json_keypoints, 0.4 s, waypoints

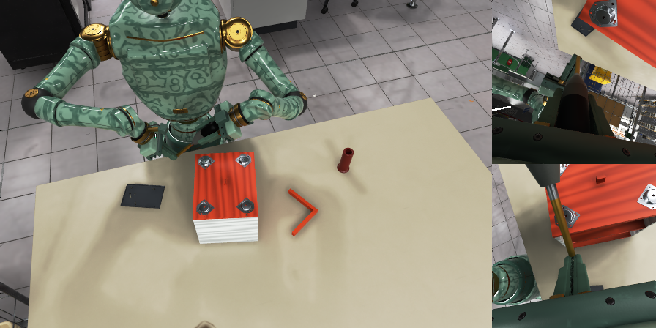R 460 4 245, 0 52 -85, 100 -1 -1, 2. L 464 107 342, 6 -87 -48, 97 17 -19, 36. Base. Camera 1204 206 1219, -58 3 -82, 7 100 -2
{"right": {"points": [460.1, -58.8, 347.2, 449.3, 3.8, 244.8, 471.3, 3.5, 244.7]}, "left": {"points": [456.0, 211.8, 399.7, 490.7, 111.7, 336.9, 436.7, 102.1, 347.2]}, "base": [0.0, 0.0, 0.000]}

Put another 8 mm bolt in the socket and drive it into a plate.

{"right": {"points": [457.7, -63.7, 344.5, 448.1, -0.1, 242.7, 468.1, -0.3, 242.7]}, "left": {"points": [456.1, 209.7, 398.0, 486.0, 108.6, 336.4, 441.3, 100.7, 344.9]}, "base": [-0.1, 0.0, -0.001]}
